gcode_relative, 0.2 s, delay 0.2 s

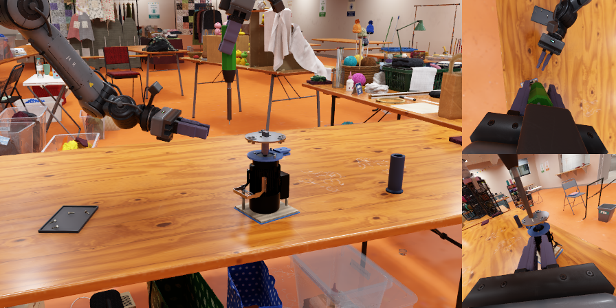R 221 -53 970, 67 71 -21, 71 -69 -9, 12. L 258 -7 1173, -16 -30 -94, -88 48 -1, 37. Base. Camera 1160 -602 1236, -79 53 -29, 56 83 -1

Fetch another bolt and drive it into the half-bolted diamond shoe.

T1 G91 G1 X-7.4 Y-13.8 Z-7.2 A2.0 B8.0 C-1.6 S12.5
T2 G91 G1 X32.6 Y26.6 Z-1.2 A0.0 B0.0 C0.0 S0.0
